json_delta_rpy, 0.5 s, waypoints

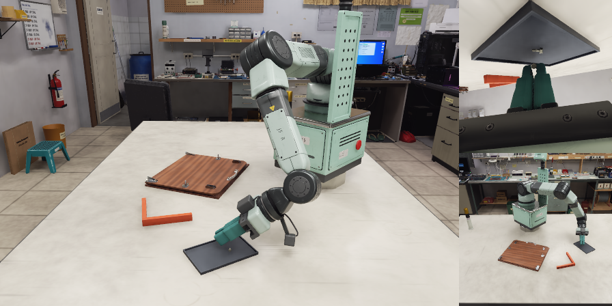R -81 528 34, 61 50 -61, -64 77 0, 6. Camera -597 1012 487, 67 -66 -33, -70 -72 1

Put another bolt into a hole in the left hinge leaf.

{"arm": {"position": {"x": 9.7, "y": 0.2, "z": 24.0}, "rotation": {"roll": -12.6, "pitch": 14.4, "yaw": -2.8}, "grip": 0.06}}
